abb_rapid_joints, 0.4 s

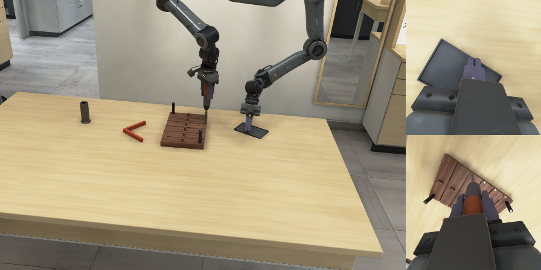R joints 69 17 -105 84 -72 -11 6, 396 -79 195, -14 -3 -99, 47 88 -9, 34. L joints -5 18 -64 80 40 -46 44, 308 111 22, 51 9 -86, 19 -98 1, 2. Torso joints 637. Base. Camera 1960 490 893, -82 -30 -48, -38 93 6
T_ROB_R: MoveAbsJ [68.9,16.7,-105.1,83.7,-71.6,-11.5,6.0], vmax, fine, tool0;
T_ROB_R: g_MoveTo 33.8;
T_ROB_L: MoveAbsJ [-4.7,18.3,-64.0,79.9,39.9,-45.7,43.8], vmax, fine, tool0;
T_ROB_L: g_MoveTo 1.6;
Set_torso [636.8];
Set_base [0.0,0.0,0.0];

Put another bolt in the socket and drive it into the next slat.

T_ROB_R: MoveAbsJ [68.6,19.0,-105.3,88.8,-69.9,-15.6,8.0], vmax, fine, tool0;
T_ROB_R: g_MoveTo 0.0;
T_ROB_L: MoveAbsJ [-4.6,18.3,-64.0,79.8,39.8,-45.7,43.8], vmax, fine, tool0;
T_ROB_L: g_MoveTo 0.0;
